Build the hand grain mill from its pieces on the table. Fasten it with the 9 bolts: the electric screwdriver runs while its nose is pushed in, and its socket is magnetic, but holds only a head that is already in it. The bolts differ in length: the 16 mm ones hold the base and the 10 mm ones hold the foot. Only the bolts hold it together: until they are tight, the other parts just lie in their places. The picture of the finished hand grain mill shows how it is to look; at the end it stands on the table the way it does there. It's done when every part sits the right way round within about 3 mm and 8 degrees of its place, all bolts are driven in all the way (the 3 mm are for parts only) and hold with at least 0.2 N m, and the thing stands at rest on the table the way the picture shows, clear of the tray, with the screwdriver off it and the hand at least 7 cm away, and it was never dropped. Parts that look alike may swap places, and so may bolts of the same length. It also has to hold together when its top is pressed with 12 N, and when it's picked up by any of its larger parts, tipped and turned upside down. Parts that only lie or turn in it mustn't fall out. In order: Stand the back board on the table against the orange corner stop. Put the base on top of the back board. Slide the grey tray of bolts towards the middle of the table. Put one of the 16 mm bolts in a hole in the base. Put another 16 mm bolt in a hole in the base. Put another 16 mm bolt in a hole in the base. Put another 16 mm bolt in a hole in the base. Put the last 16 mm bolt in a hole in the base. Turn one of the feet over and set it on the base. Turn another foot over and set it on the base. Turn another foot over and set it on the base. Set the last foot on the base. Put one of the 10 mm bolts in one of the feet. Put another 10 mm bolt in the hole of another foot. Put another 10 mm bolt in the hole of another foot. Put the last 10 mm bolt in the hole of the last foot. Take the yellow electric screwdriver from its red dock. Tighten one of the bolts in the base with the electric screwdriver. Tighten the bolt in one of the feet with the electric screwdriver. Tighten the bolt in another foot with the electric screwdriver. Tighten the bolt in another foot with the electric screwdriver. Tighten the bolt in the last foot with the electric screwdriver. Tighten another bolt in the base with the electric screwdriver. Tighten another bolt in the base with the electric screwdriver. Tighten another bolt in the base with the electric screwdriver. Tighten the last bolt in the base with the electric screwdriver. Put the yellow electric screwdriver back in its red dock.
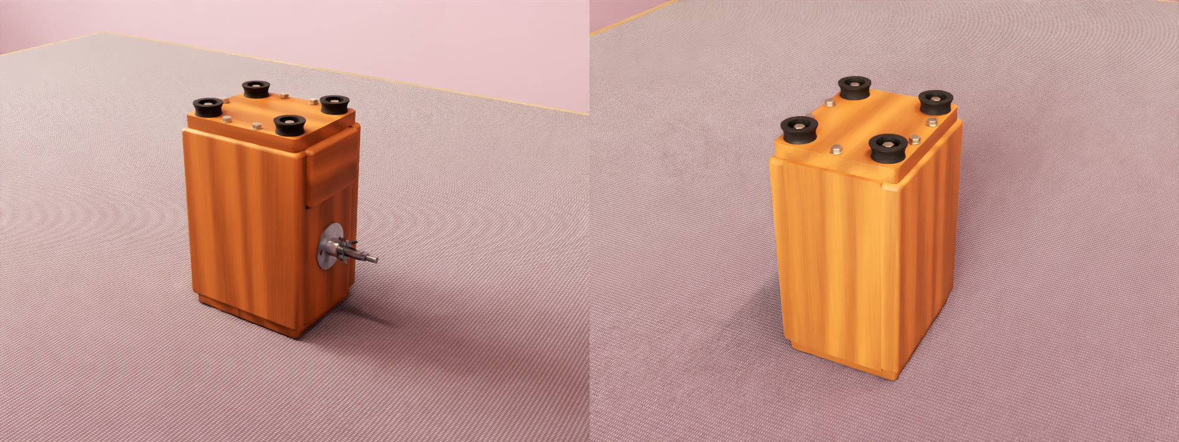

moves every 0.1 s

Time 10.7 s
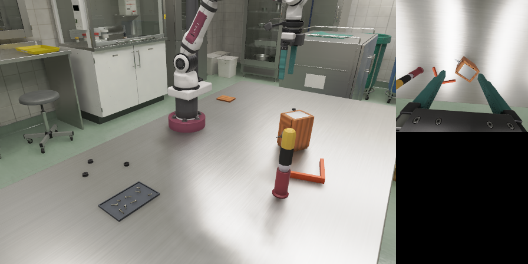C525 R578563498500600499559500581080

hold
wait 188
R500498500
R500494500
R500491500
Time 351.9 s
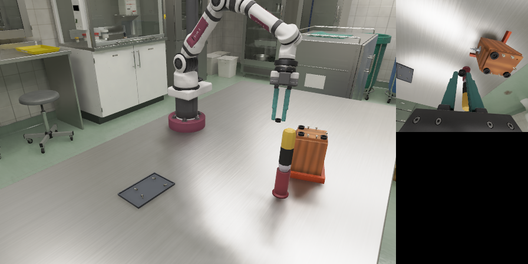C525 R566586453491595470597502478019

R557498496500477498500
R557502497500478499500
R553505498500480499500
R546506498499483498500
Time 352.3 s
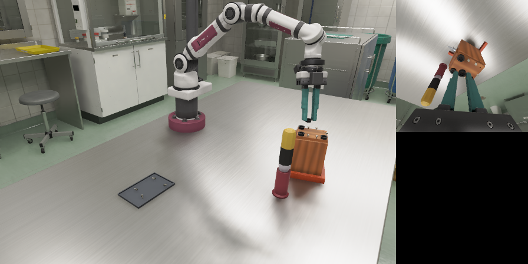C525 R590587453500595470600502509019

R536506499499487498500
R523508500500491499500
R512510500500495499500
R505511499
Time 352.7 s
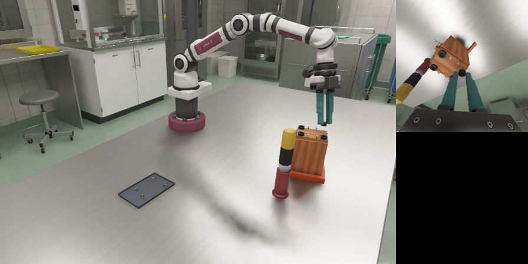C525 R600590453506595470597501523019

R502510499
R500508499
R500506499
hold
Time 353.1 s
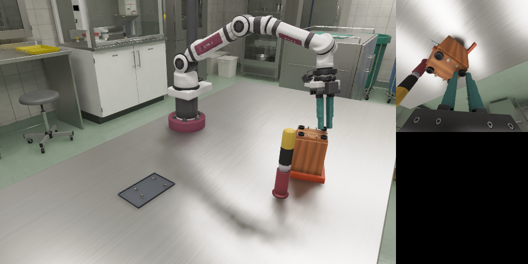C525 R601594452506595470597501523019

hold
hold
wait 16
R499501501
R499502501
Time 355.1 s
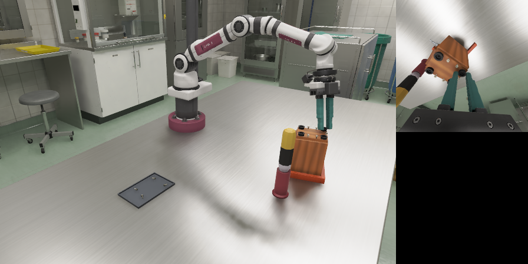C525 R601594452506595470597501523019

R499503501
R500503500
R500502500
hold
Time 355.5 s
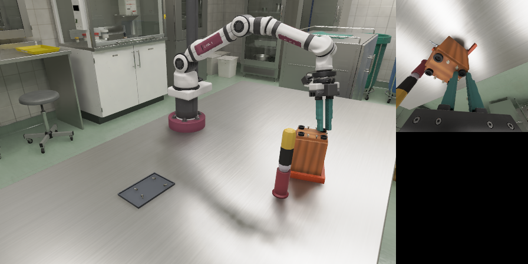C525 R601595453506595470597501523019

R500500500500500500514
R500500500500500500506
hold
hold
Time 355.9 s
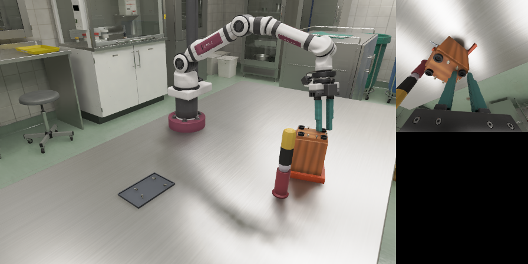C525 R601595453506595470597501523025

hold
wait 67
R500497500
R500494500
R499491500
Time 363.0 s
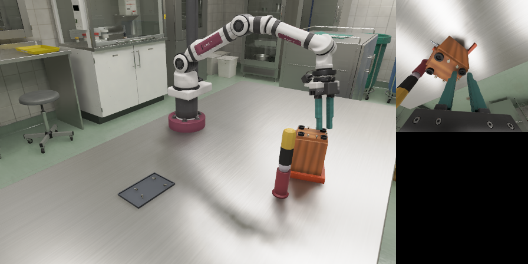C525 R601593453506595470597501523025

R498490499
R492491498
R484493496501499500500
R473493492
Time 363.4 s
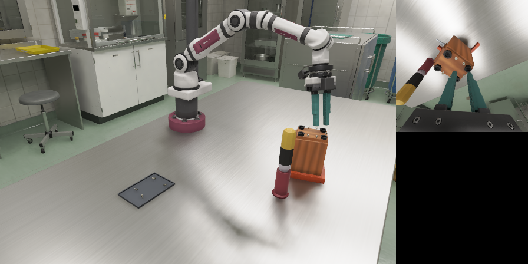C525 R595590451507595471597500524025

R463492490502499501488
R455493489503499501500
R449496488503499501500
R447499489503499502500
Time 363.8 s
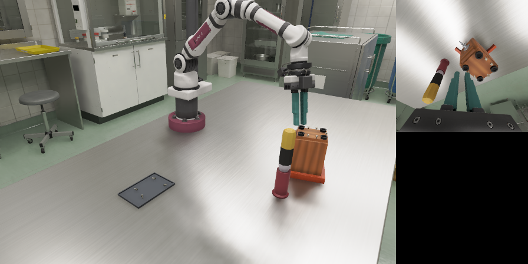C525 R575587446507596474597500526013

R447503490503499502500
R447506489502498502500
R447508489502498502500
R447510489503499502500
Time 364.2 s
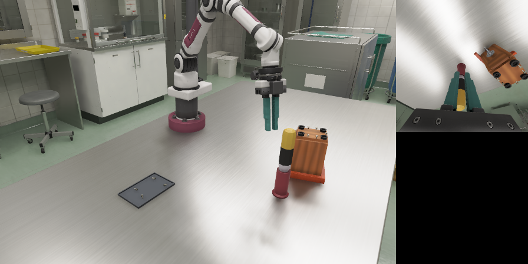C525 R553590442507597477596500529013

R448513489503499502500
R449515489503499502500
R449516488503499501500
R449516488502499501500
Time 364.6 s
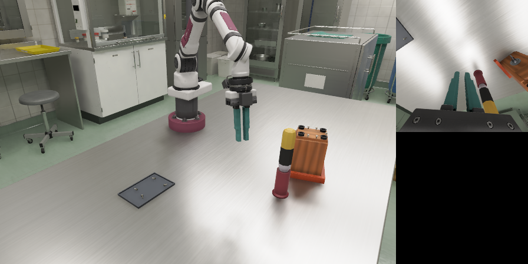C525 R530596437507598482595499530013

R449515487502499502500
R449516488502499502500
R451518488502499502500
R451519488502498502500
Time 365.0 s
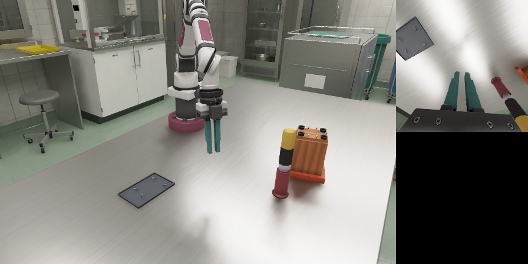C525 R509604432506599485595500532013

R450520487502498502500
R451520487502499502500
R451520487502499502500
R451521487502499502500
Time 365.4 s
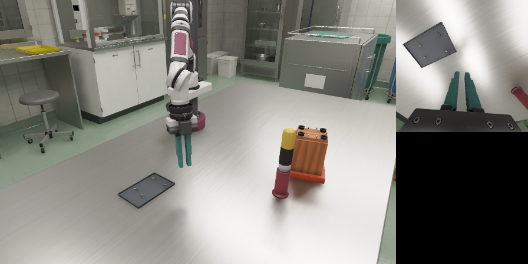C525 R488612426505599489594499534013

R452521487502499502500
R452521487502498502500
R453520487
R457517489501499501500
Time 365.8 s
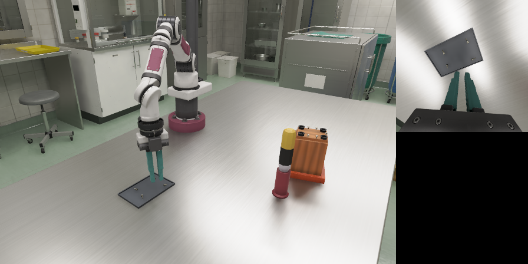C525 R468621421504600492593499536013

R463515492501499501500
R475513495
R485512497500500502500
R493511498
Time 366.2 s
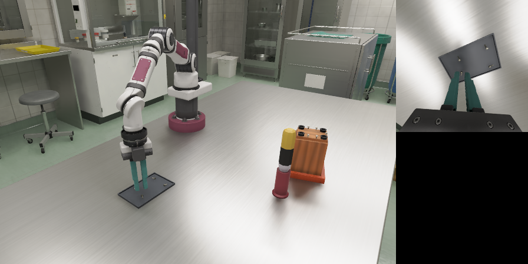C525 R458626420503600494593500537013

R498510499
R500508500
R500506500
R500503500
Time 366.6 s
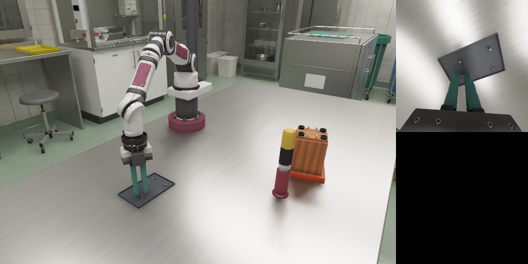C525 R458629420502600493593500537013

hold
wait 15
R500501500
R501502500
R501503501
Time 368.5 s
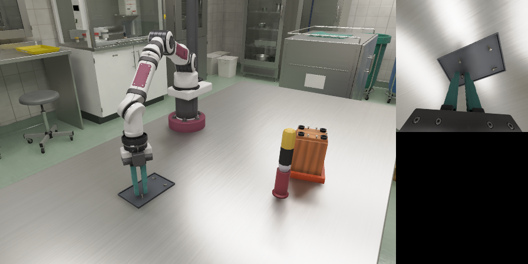C525 R458630420502600493593500537013

R501503501
R500503500
R500503500
R500503500
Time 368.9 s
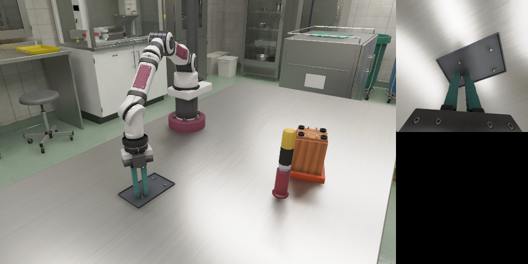C525 R458631420502600493593500537013

R500503500
hold
R500500500500500500487
hold
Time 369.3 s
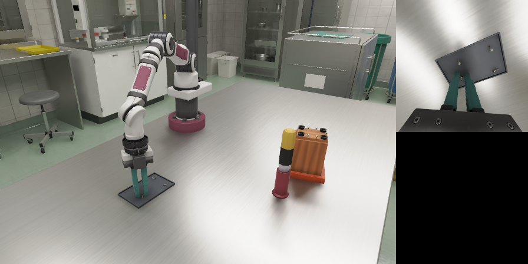C525 R458632420502600493593500537013

hold
hold
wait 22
R500499500
R500496500
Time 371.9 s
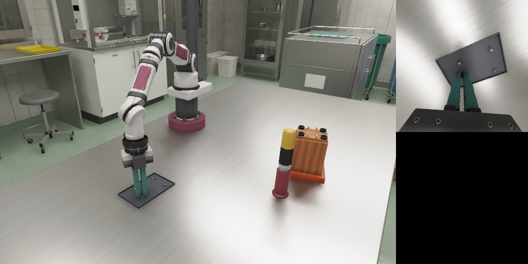C525 R458632420502600493593500537006

R500493500
R502491501
R506490502502503500500
R514490504504506501500
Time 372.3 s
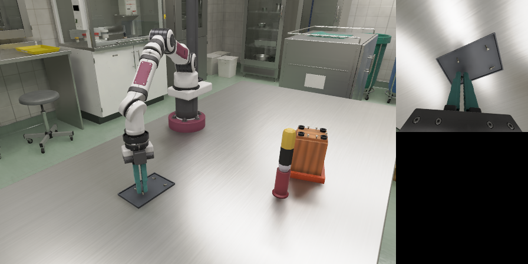C525 R459628420502600494594500535006

R524489506507510502500
R534485509510514502500
R542481512512517502500
R549478515514520502500
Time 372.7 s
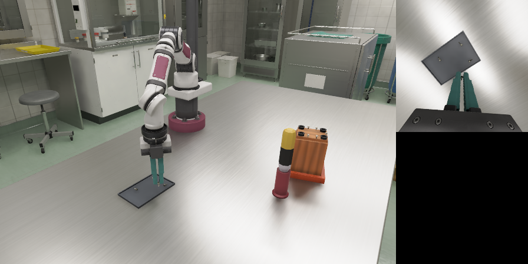C525 R473621424498600507599500516006

R551477516515521500500
R551478515516522499500
R550478514516522498500
R551478513515522496500
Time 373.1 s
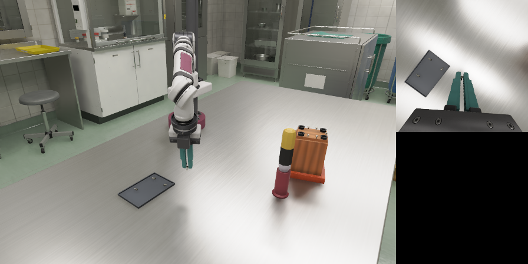C525 R495611430504596528599501484006

R554478514515522495500
R556478516515522494500
R556478517515523492500
R556479516514523491500
